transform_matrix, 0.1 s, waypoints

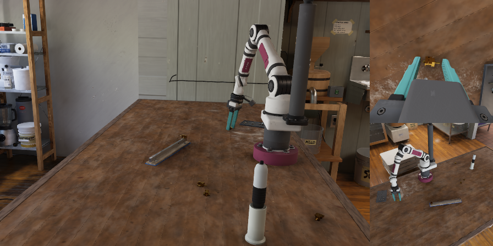R 160 -396 16, 15 -8 -99, -48 -88 0, 44. Camera 251 1308 470, 8 -96 -25, -100 -9 2
matrix: 0.867 -0.476 0.148 0.160 -0.470 -0.879 -0.075 -0.396 0.166 -0.004 -0.986 0.016; gripper: 0.044

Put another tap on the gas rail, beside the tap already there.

matrix: 0.867 -0.476 0.147 0.161 -0.470 -0.880 -0.075 -0.396 0.165 -0.004 -0.986 0.017; gripper: 0.000
